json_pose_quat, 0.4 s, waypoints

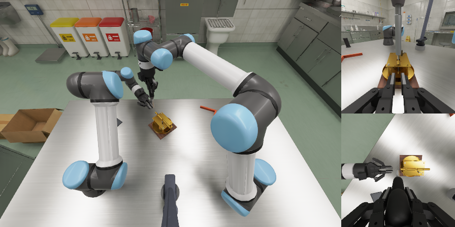R 501 107 320, -1 0 -100, -78 -63 0, 35. L 543 141 108, -76 -61 -20, -63 78 0, 12. Camera -86 -1 856, 60 -1 -80, -2 -100 0
{"right": {"position": [0.501, 0.107, 0.320], "rotation": [0.001, 0.903, -0.430, -0.002], "gripper": 0.035}, "left": {"position": [0.543, 0.141, 0.108], "rotation": [0.596, 0.258, -0.731, 0.210], "gripper": 0.012}}

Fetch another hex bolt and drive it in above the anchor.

{"right": {"position": [0.465, 0.080, 0.314], "gripper": 0.025}}
